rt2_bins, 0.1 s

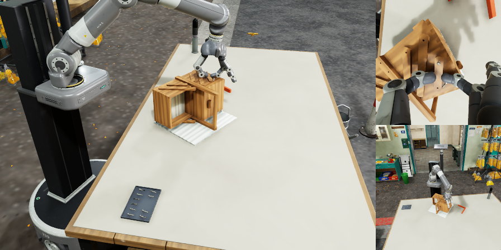R 571 359 184, -10 -9 -99, 75 65 -13, 10, tips 0 -17 158, 30 113 166, 0 16 160, -30 113 166. Base. Camera 1168 -934 855, -40 73 -55, 88 48 0

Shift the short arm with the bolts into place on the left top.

0 128 128 128 128 128 128 255 128 128 128 128 128 128 128 128 128 128 128 128 128 128 128
